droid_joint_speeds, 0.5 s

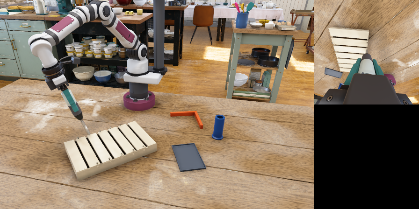R joints 20 40 71 -24 99 -6, 413 -124 948, -19 19 -96, -72 -69 1, 35. Camera 1113 360 1376, -86 -20 -47, -23 97 0

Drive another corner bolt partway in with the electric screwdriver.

[0.09, 0.52, -0.85, -0.39, 0.93, -0.52, 0.99]
